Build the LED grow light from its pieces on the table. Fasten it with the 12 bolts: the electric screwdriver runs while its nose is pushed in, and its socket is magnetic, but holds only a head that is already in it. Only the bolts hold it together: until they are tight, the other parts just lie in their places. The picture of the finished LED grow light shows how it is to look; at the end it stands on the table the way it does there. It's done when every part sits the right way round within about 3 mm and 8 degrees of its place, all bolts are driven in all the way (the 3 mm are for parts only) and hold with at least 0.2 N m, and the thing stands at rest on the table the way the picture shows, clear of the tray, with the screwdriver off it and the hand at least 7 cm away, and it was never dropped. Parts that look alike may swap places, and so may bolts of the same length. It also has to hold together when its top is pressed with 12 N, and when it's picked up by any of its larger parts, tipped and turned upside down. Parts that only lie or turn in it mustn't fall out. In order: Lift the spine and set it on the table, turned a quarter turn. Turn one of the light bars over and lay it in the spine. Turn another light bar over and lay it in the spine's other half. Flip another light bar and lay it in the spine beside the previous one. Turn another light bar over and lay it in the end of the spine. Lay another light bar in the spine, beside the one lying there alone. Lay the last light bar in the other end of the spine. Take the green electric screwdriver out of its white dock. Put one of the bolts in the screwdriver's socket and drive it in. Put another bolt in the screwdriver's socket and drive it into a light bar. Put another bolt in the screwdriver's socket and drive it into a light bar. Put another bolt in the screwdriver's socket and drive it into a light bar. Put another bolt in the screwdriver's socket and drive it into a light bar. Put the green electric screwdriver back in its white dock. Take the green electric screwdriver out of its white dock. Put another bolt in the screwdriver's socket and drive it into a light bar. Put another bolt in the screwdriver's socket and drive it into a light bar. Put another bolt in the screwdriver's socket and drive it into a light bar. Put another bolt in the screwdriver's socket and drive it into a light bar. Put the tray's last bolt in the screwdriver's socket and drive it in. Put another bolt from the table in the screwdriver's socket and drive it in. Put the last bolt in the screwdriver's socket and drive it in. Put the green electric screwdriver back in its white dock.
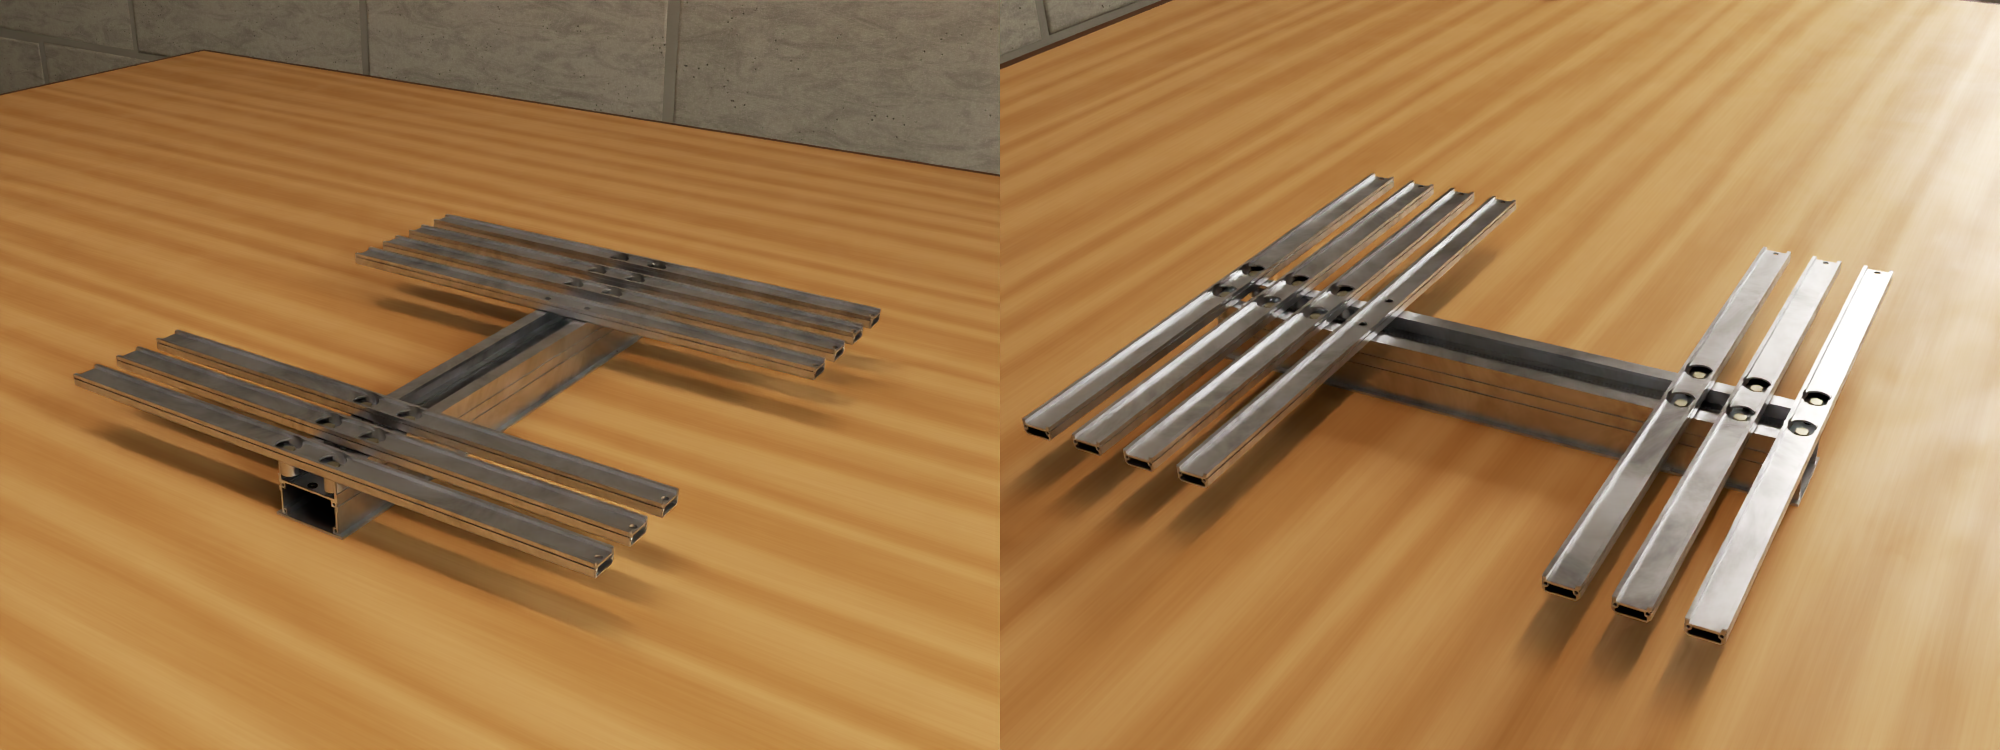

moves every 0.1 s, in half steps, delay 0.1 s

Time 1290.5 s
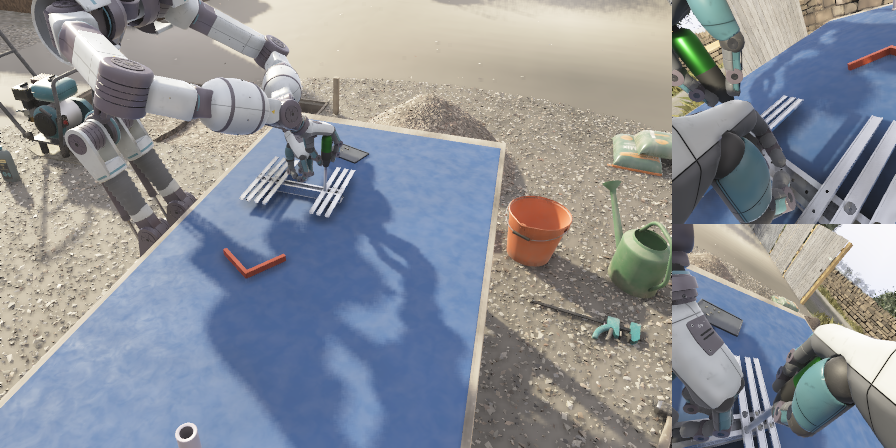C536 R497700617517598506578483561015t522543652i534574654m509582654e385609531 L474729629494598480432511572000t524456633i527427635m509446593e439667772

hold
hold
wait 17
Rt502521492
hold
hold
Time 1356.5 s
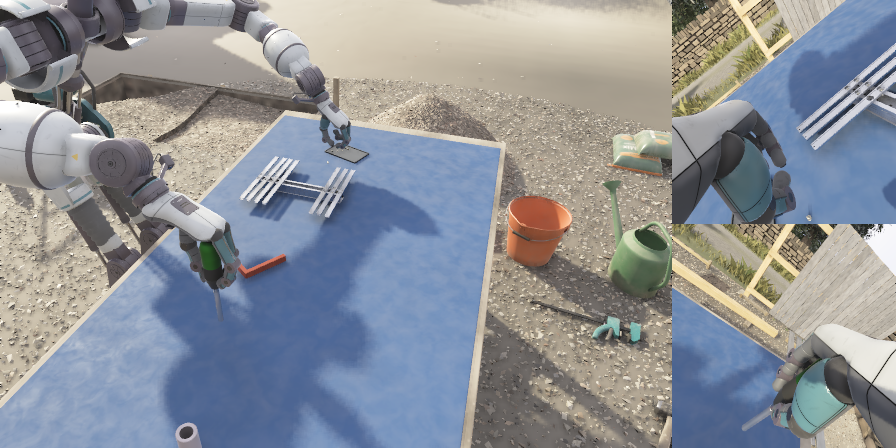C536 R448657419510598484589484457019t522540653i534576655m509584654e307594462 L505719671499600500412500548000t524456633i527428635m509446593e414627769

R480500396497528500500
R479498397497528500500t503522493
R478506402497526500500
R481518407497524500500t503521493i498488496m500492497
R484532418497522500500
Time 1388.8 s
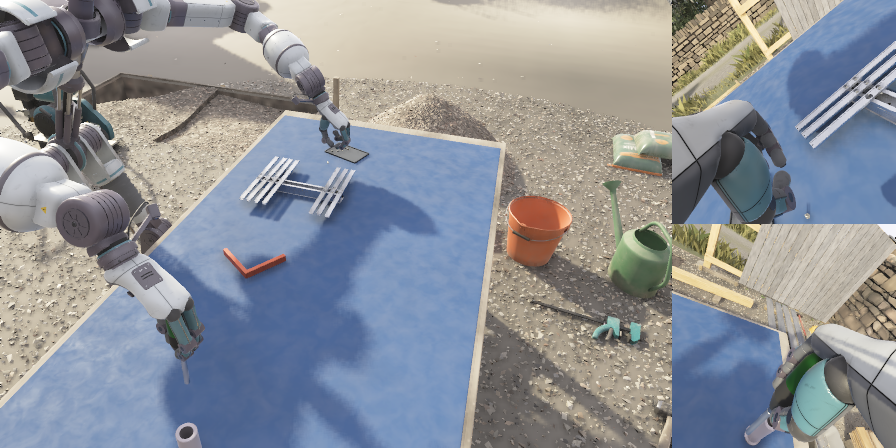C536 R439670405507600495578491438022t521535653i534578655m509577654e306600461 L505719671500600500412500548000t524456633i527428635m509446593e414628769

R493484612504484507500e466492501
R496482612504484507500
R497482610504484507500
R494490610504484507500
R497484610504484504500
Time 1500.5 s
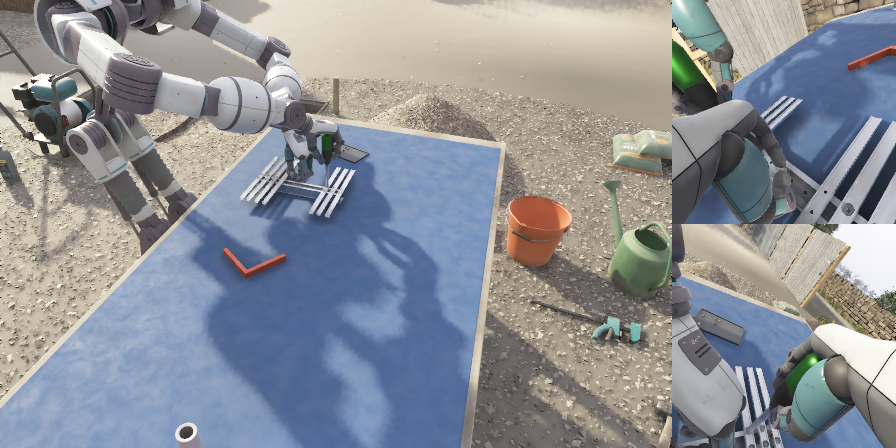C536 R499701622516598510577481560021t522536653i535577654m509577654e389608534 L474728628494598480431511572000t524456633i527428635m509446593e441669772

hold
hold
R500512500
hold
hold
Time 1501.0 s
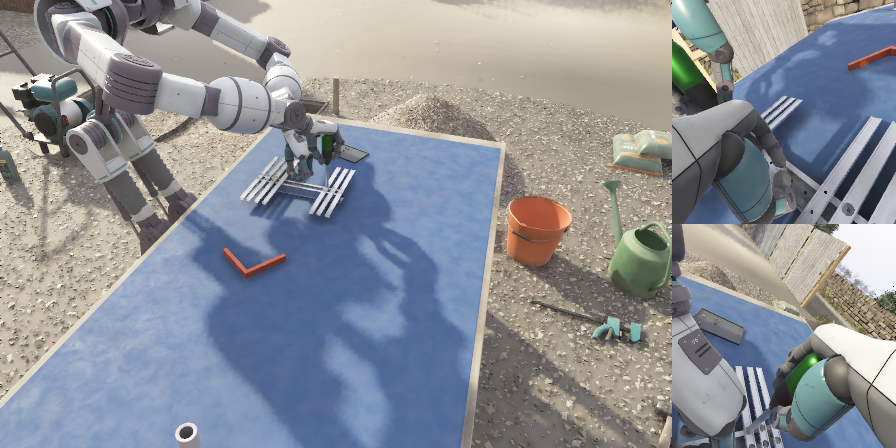C536 R499701622516598510577481560021t522536653i535577654m509577654e389608534 L474728628494598480431511572000t524456633i527428635m509446593e441669772

hold
hold
R499512499
Ri496481493
hold
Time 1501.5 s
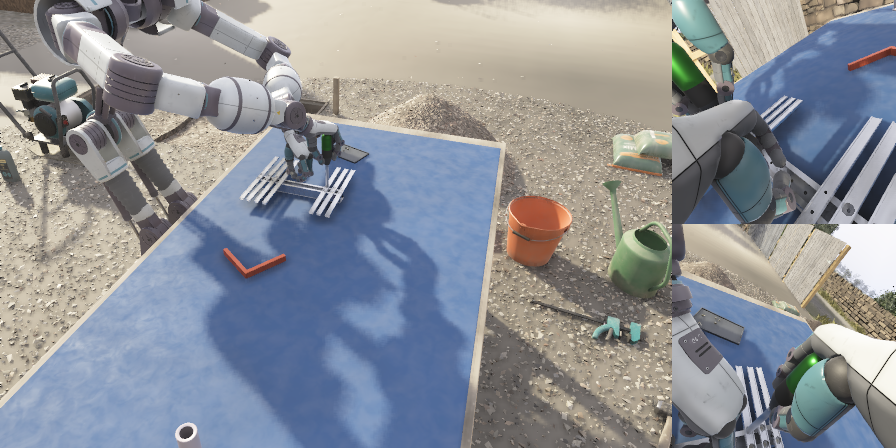C536 R499702622516598510577481560021t522536653i534577654m509577654e389609534 L474728628494598480431511572000t524456633i527428635m509446593e441669772

hold
hold
hold
R500512500
hold
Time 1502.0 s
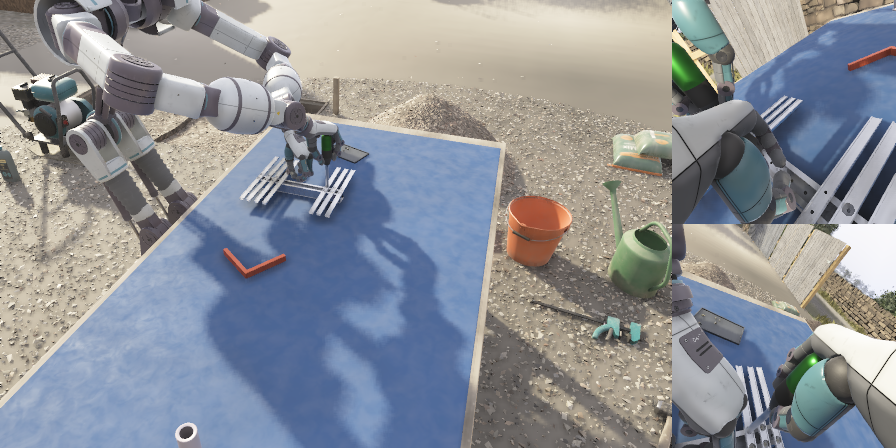C536 R499702622516598510577481560021t522536653i534577654m509576654e389609534 L474728628494598480431511572000t524456633i527428635m509446593e441669772

hold
hold
hold
Rm499489496
Rt513529490m499487495
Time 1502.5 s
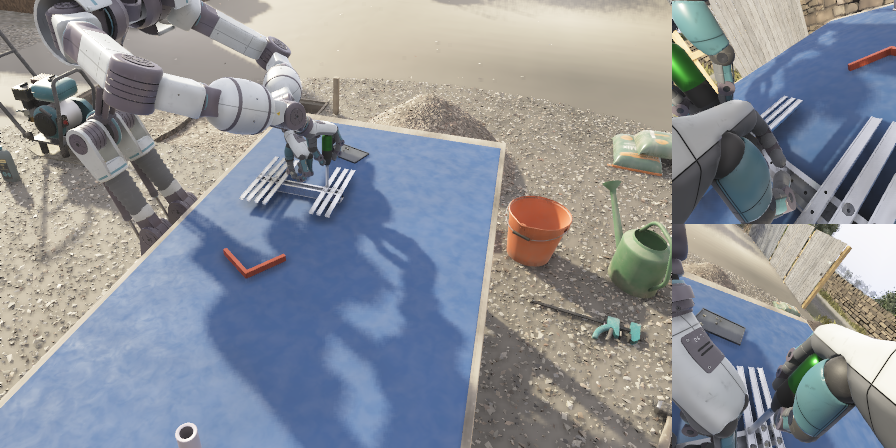C536 R499702622516598511577481561021t519536653i534576654m509577654e390608534 L474728628494598480431511572000t524456633i527428635m509446593e441669772

hold
Rt509530490m499489496
hold
Rm500490496
Rt507530490
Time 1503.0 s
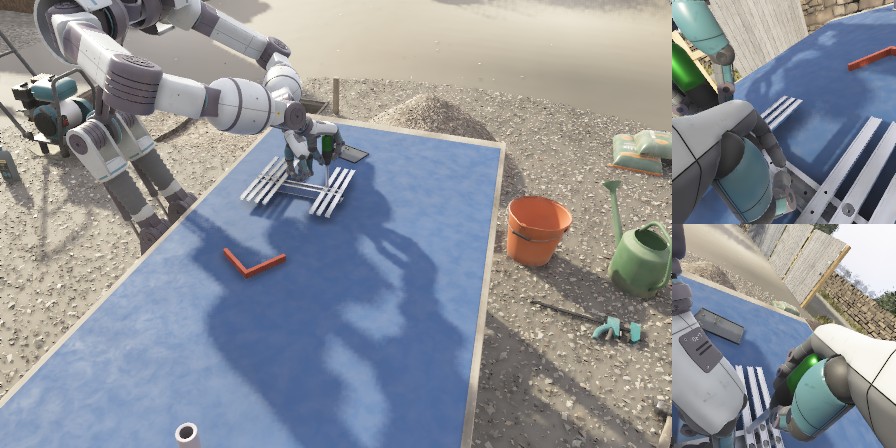C536 R499702622517598510577481560021t522536653i534577654m509577654e389609534 L474728628494598480431511572000t524456633i527428635m509446593e441669772

hold
hold
hold
hold
hold
hold
hold
hold
Rm499491496
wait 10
Rt506530490
hold
hold
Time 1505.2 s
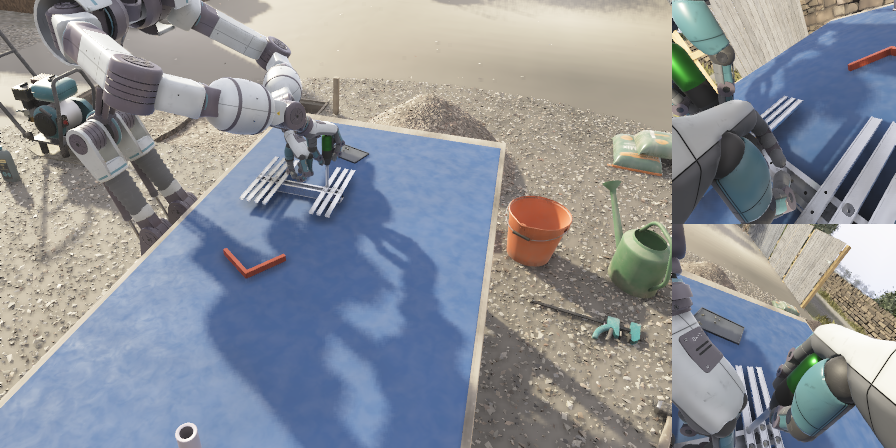C536 R499702622517598510577481560021t522536653i534577654m509577654e389609534 L474728628494598480431511572000t524456633i527428635m509446593e441669772

hold
hold
hold
hold
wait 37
R500508500 L503506500
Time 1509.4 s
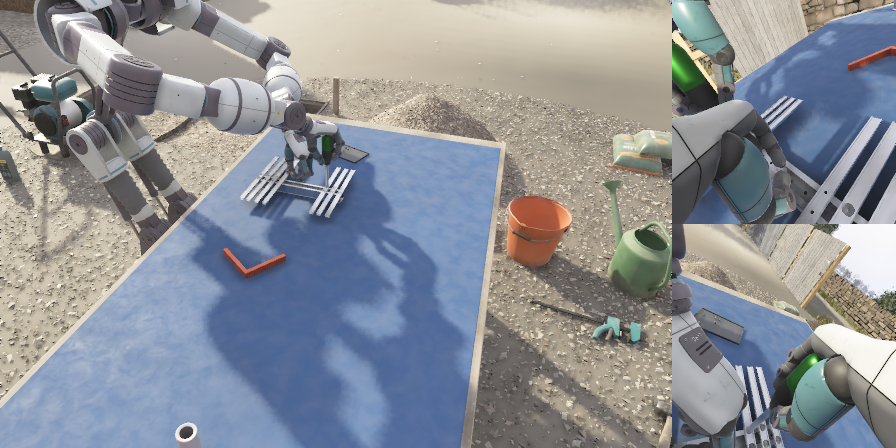C536 R499702622517598510577481560021t522536653i534577654m509577654e389609534 L474728628494598480431511572000t524456633i527428635m509446593e441669772

R500506500i496480493 L503510500
R500504500 L503516500
R499504499m500491497 L503518500
R499502499 L501516501
R499502501 L500512500
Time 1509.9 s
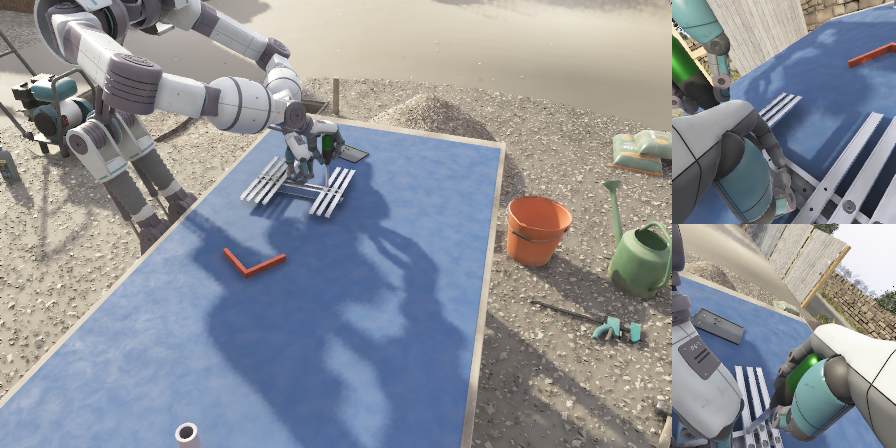C536 R499701622516598510577481560021t522536653i534578655m509577654e389608534 L474732628494598480431511572000t524456633i527428635m509446593e441670772

R499500501t505529490i497480493 L500510500
R500500500 L500510500
R500500500 Lt500500501
R500500500 L500508500
Rt505528491i496481493
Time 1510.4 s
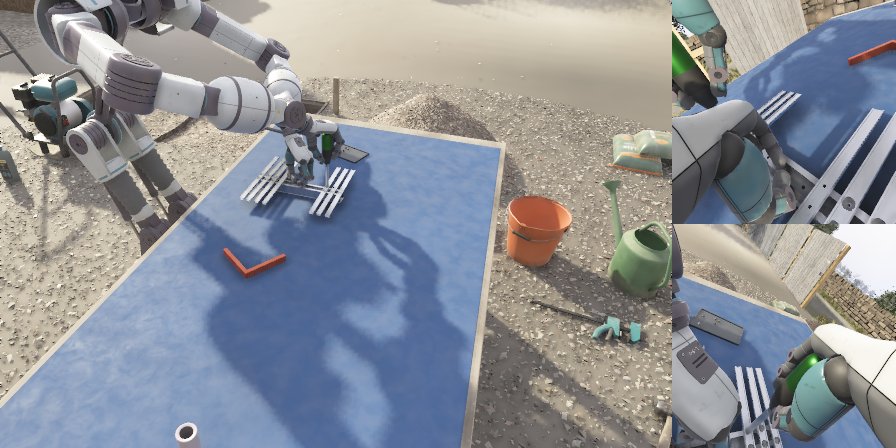C536 R499701622516598510577481560021t522536653i534577655m509577654e389608534 L474732628494598480431511572000t525455632i527428635m509446593e440671772

R500498500
R500496500
R500494500 Lt499501502
R500492500
R500488500m500492496
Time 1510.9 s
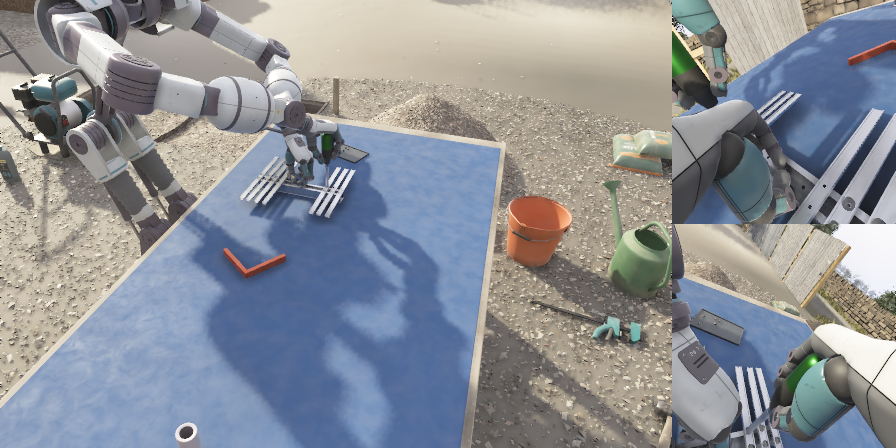C536 R499701622516598510577481560021t522535653i533578655m509577654e389608533 L474732628494598480431511572000t524455632i527428635m509446593e440671772

R500482500 L500506500t499501502
R500478500 L500502500
R500476500t505529490 L500498500
R501466499e499474499 L500492500t499502502
R500452500500498500500t504530490m500491497 L500488503
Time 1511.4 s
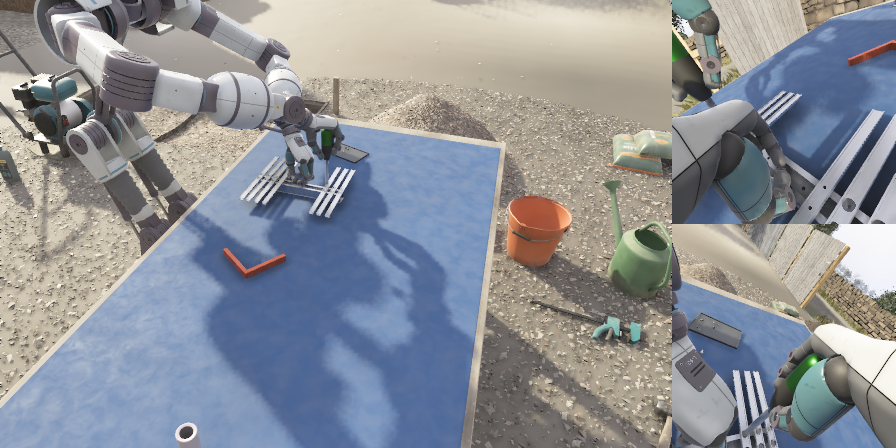C536 R499694622516598510577481560021t522535653i533578655m509576654e388605533 L474731628494598480431510572000t524456635i527428635m509446593e440670772

R499440501500496500500 L502486504t500500499
R493426502499492501500 L502484510
R492414500499486501500 L502476513500502500500
R492404500500480500500t504529490 L506470520503506500500
R490402502501476501500m500492496e481488488 L511466524504512498500
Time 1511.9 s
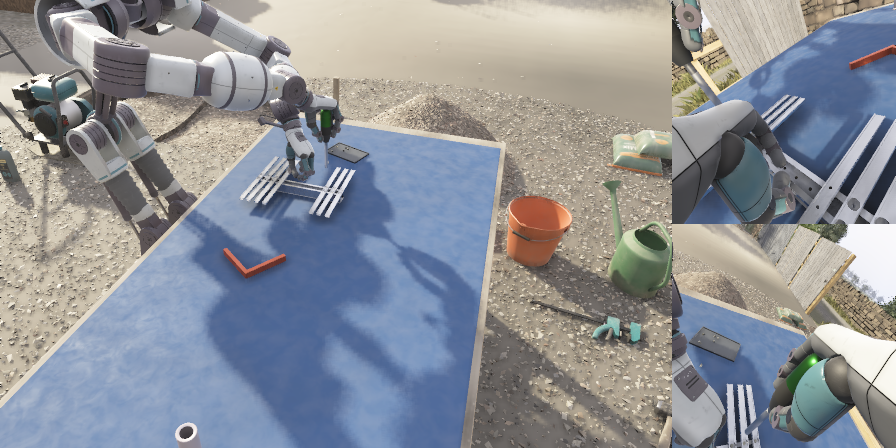C536 R497674622515598512570481569021t522535653i533578655m509576654e385597531 L475726632494598481433510574000t524456633i527428635m509446593e441667775

R492408500501476501500 L515472531510522498500
R492420500501478501500 L519482535513534498500i500499500e532428516
R494442500501484501500 L522492538517544497500
R497460500500490500500t504530490m500491497 L527500542521552495500
R497484500500494500500 L525508543524558495500
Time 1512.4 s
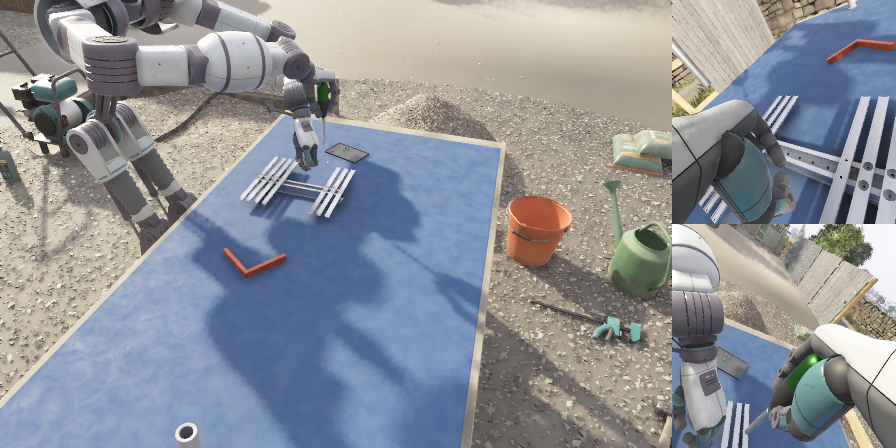C536 R495658622513598514559481578021t522535653i533578655m509577654e382596529 L480723642495600497463501593000t524456633i527427635m509445593e449651778

L527508542524560495500
R500498500t504529490 L527508542524560495500
L525508543525560494500
Rt503529490 L525508543525562494500
Rm500492496 L525510543527560495500
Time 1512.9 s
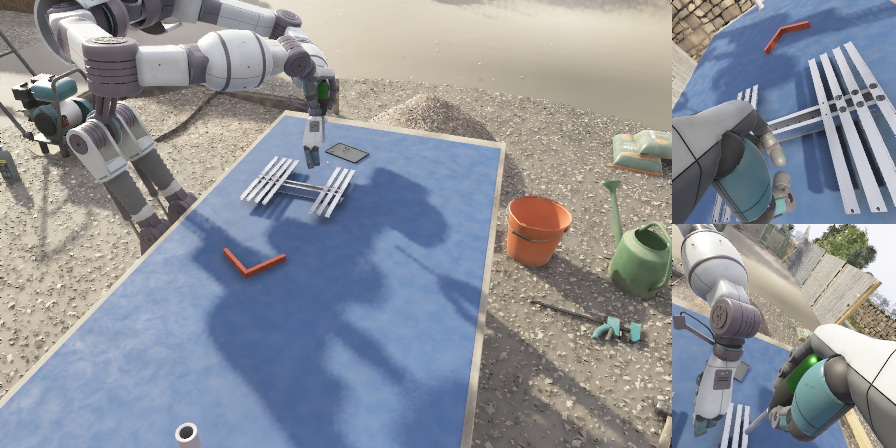C536 R496658622513598514559481578021t522535653i533578655m509576654e382597529 L487725654506598518514482597000t524456633i527427635m509445593e455642773

L525510543525560496500e523478464
L524512545524560495500
L527510547518562498500
Rm500491496 L526510549514562502500
Rt504530490 L527510550509560508500
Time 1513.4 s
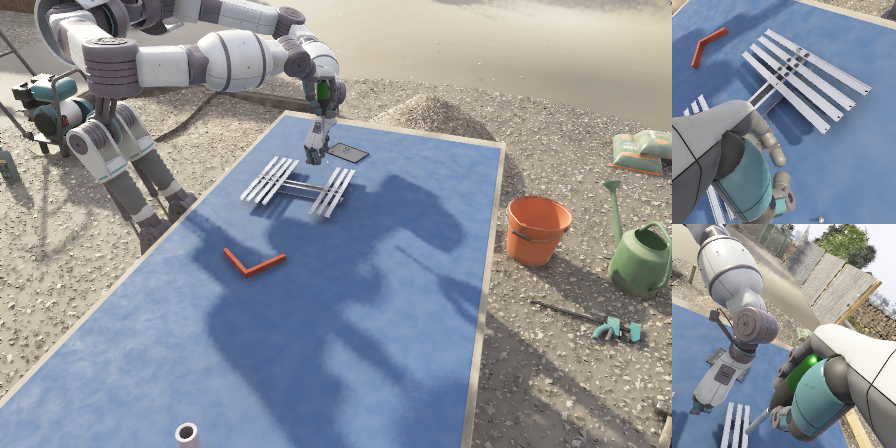C536 R496658622513598514559481578021t521535653i533578655m509577654e383597529 L495727666520595525560468574000t524456633i527427635m509445593e458638767

L527512550505560513500e507496481
L530510553499562516500
L530510553496562519500
L530512553498562520500
Rt504529490 L531510551498562520500
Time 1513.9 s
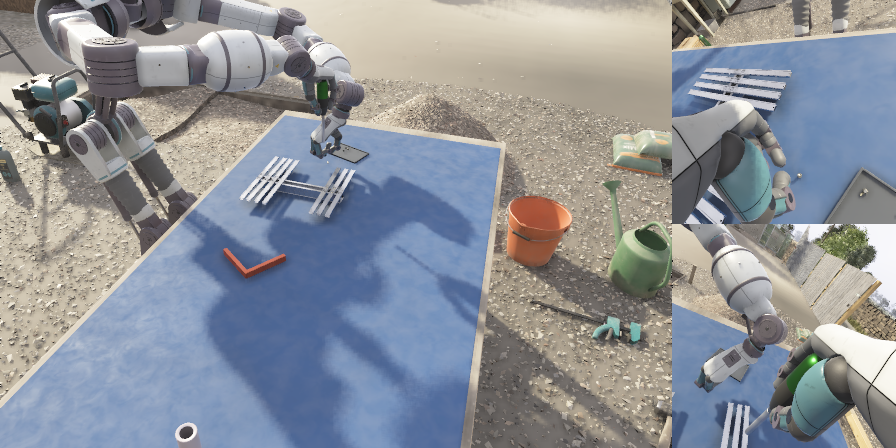C536 R496658622513598514559481578021t521535653i533578655m509577654e383597529 L501730677517598514590479537000t524456633i527427635m509445593e459639763

L531510551498562520500e510498463
L530510553498562520500
L530510550498560520500
L530512550498560520500
L527510544498554517500
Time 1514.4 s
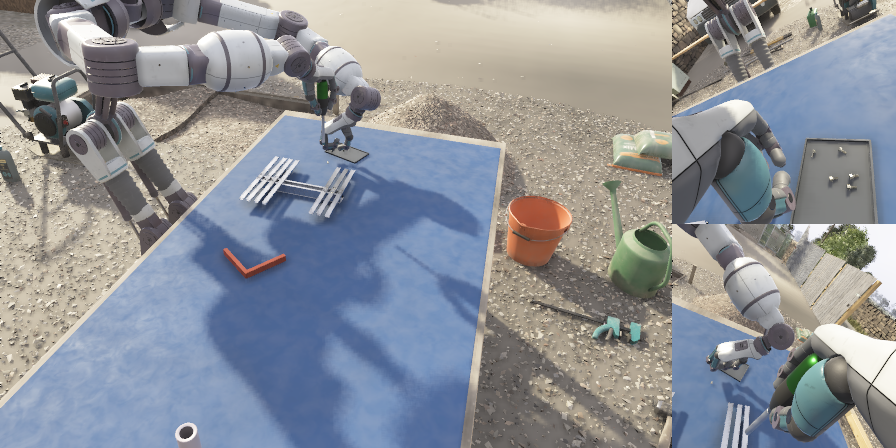C536 R496658622513598514559481578021t521535653i533578655m509577654e383597529 L509732691503600502598498481000t524456633i527427635m509445593e461640754

L524508539499546513500e507494466
L518504528500532508500
L512502517500522506500
L503504508502512504500
hold
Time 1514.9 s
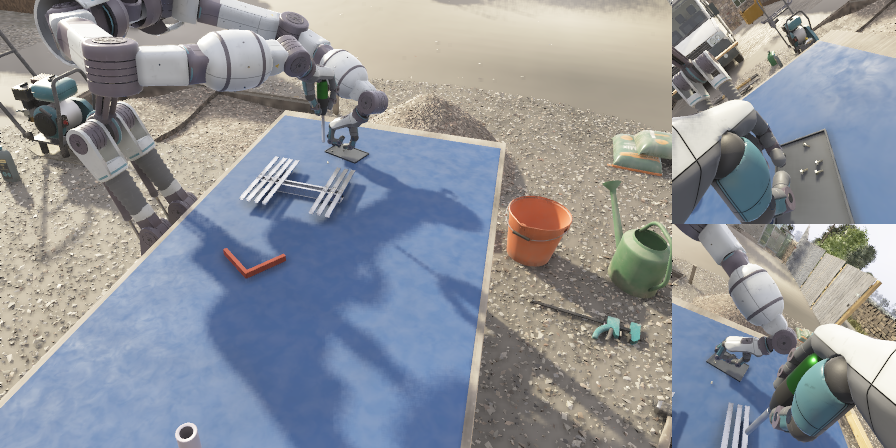C536 R495658622513598514559481578021t521535653i533578655m509577654e382597529 L512733696496600501592504460000t524456633i527427635m509445593e462639749

Rt503530490
hold
hold
hold
Rt504529490i498481493
hold
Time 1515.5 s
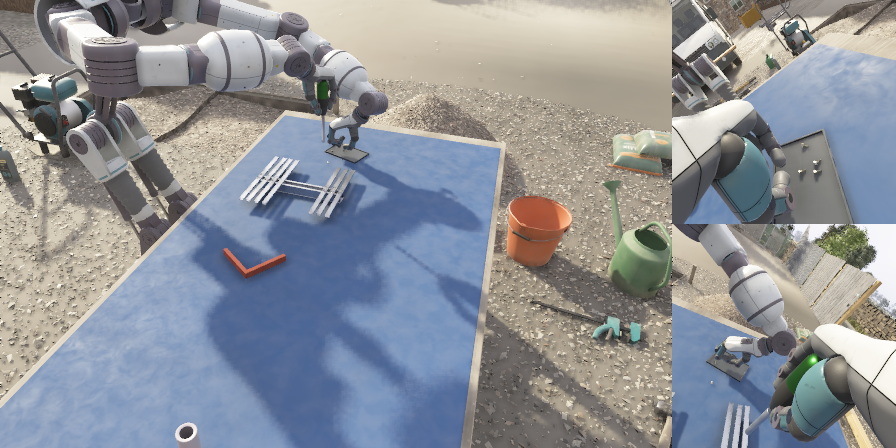C536 R496658622513598514559481578021t521536653i533578655m509577654e382597529 L512733696496600502592504461000t524456633i527427635m509445593e462639749

hold
hold
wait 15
Rt505529490
hold
hold
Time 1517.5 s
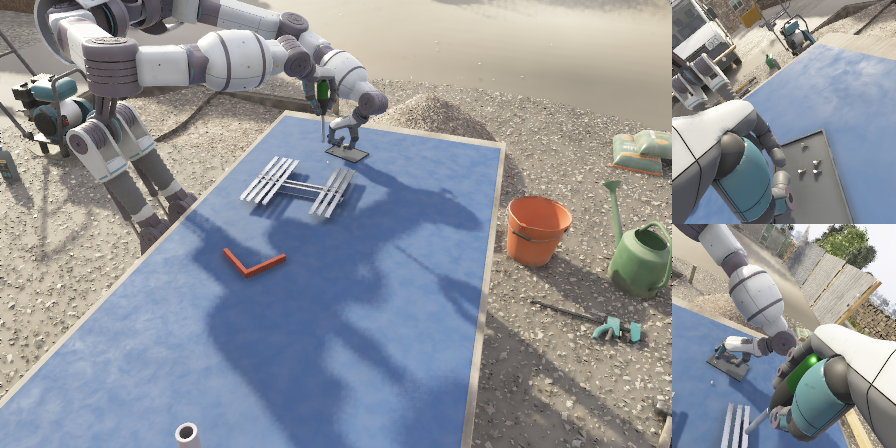C536 R496658622513598514559481578021t521535653i535577655m509577654e382597529 L512733696496600502592504461000t524456633i527427635m509445593e462639749

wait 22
Rt505529490
hold
hold
hold
hold
hold
hold
hold
hold
hold
hold
hold
hold
hold
hold
hold
hold
hold
Ri496481493
hold
hold
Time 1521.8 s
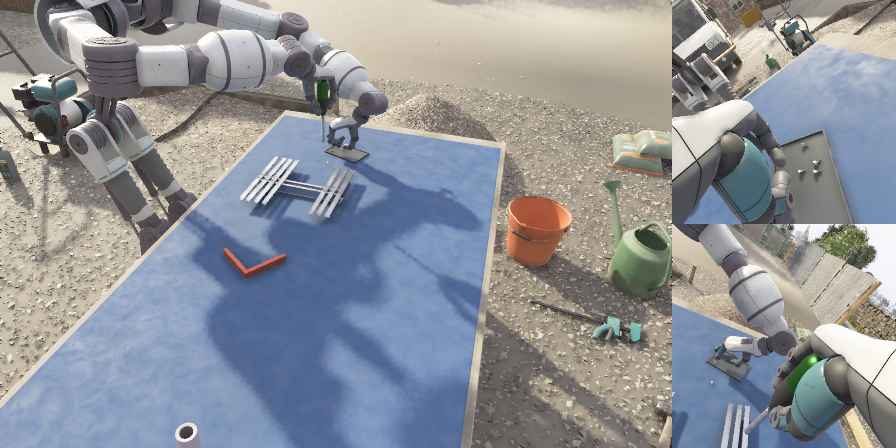C536 R496658622513598514559481578021t522535653i534577655m509577654e382597529 L512733696496600502592504461000t524456633i527427635m509445593e462639749

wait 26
L501500501
L502502504
L503504506
L503506508
L503506508
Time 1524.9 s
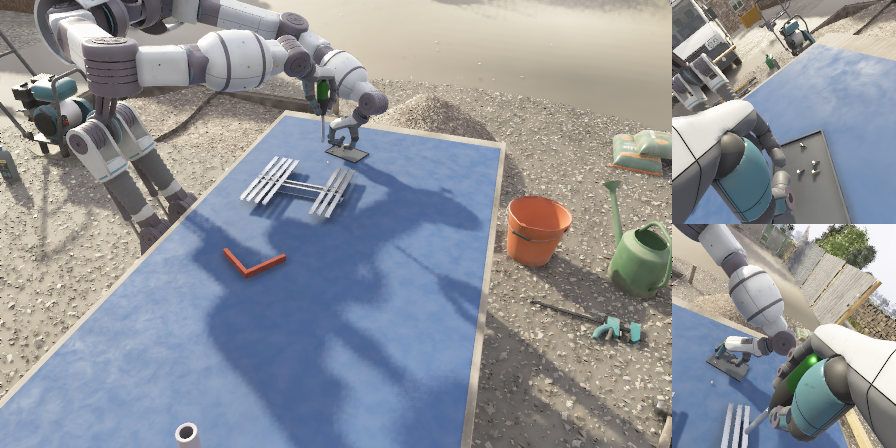C536 R496658622513598514559481578021t522535653i534577655m509577654e382597529 L513734697496600502592504460000t524456633i527427635m509445593e462639749

L503506511
L503506511499500499500
L503506511
L503506508
L503508508
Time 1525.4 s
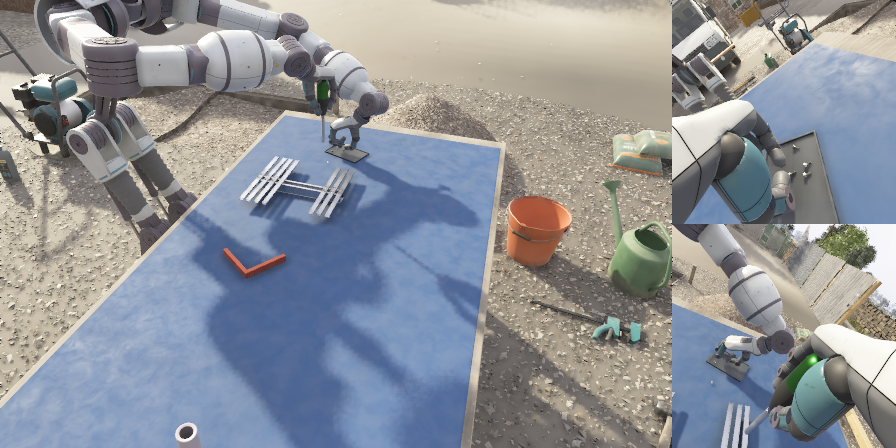C536 R496658622513598514559481578021t522535653i534577655m509577654e382597529 L513735699497600501592503460000t524456633i527427635m509445593e462640750

L502508507
L500510506501498499500
L500510503
L501508501500500500500
L500506500
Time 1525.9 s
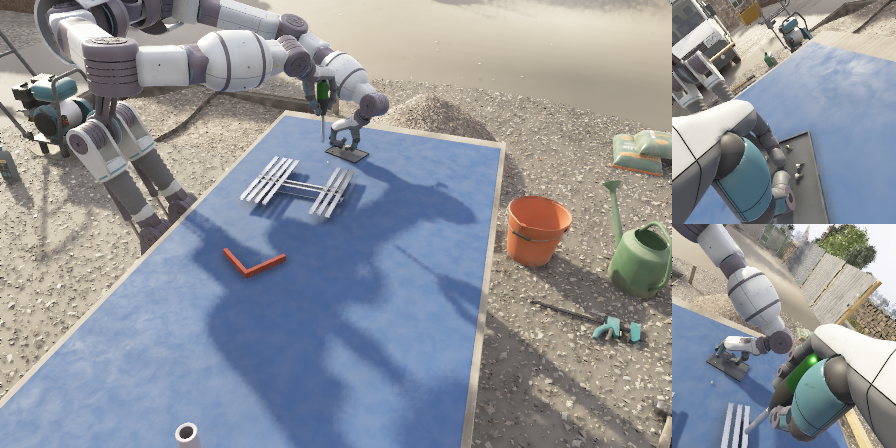C536 R496658622513598514559481578021t522535653i534577655m509577654e382597529 L514738701497600501592503461000t524456633i527427635m509445593e462641750

L500504500
L499504501
L501504501
hold
L500504500
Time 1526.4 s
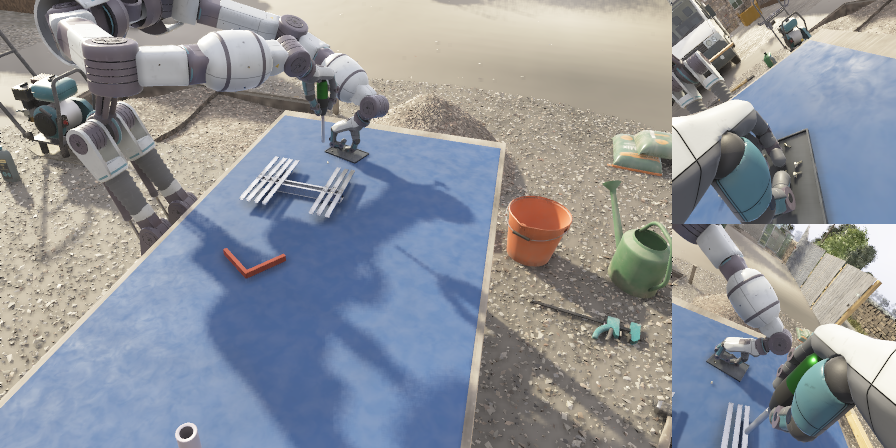C536 R496658622513598514559481578021t522535653i534577655m509577654e382597529 L514739701497600501592503461000t524456633i527427635m509445593e461642749

hold
L497504500
L500500500
Lt501501500
hold
hold
